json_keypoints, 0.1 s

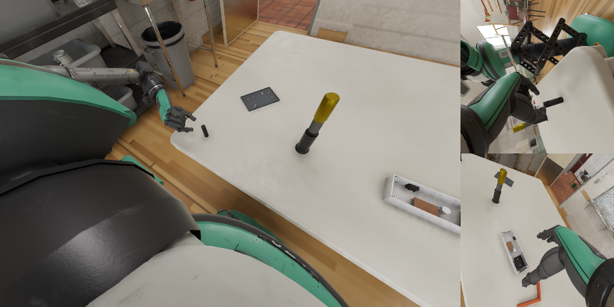R 404 -408 317, 0 0 -100, 76 65 0, 96, tips 15 -12 123, 21 102 125, 4 106 125, -13 106 121, -28 105 102. L 316 397 74, 41 -71 -57, 87 50 0, 18, tips 15 -23 124, 15 -70 125, 7 -43 74, -10 -40 66, -22 -39 60. Base. Head 35 54. Camera 121 42 495, 35 34 -87, 57 -82 -9
{"right": {"points": [404.6, -408.8, 436.7, 360.2, -445.9, 316.6, 448.4, -370.6, 316.7], "thumb": [15.0, -12.2, 123.0], "index": [20.8, 102.0, 125.4], "middle": [4.3, 106.5, 124.9], "ring": [-12.9, 106.4, 121.5], "little": [-27.7, 104.5, 102.1]}, "left": {"points": [267.1, 482.6, 143.4, 332.6, 407.0, 74.4, 299.4, 387.9, 74.5], "thumb": [15.0, -23.4, 124.0], "index": [15.4, -70.0, 125.0], "middle": [6.5, -43.2, 73.9], "ring": [-9.7, -40.3, 66.4], "little": [-21.6, -39.2, 59.7]}, "base": [0.0, 0.0, 0.000], "head": [0.617, 0.943]}

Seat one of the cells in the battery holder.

{"right": {"thumb": [14.9, -12.4, 123.3], "index": [21.4, 105.1, 124.6], "middle": [4.3, 106.7, 124.9], "ring": [-12.9, 106.5, 121.4], "little": [-27.6, 104.7, 102.1]}, "left": {"points": [271.7, 475.5, 136.6, 337.5, 399.7, 68.1, 304.1, 380.5, 68.1], "thumb": [15.2, -23.4, 124.0], "index": [15.3, -70.2, 125.1], "middle": [6.4, -44.0, 74.4], "ring": [-9.8, -40.4, 66.7], "little": [-21.3, -39.3, 60.1]}, "head": [0.615, 0.943]}
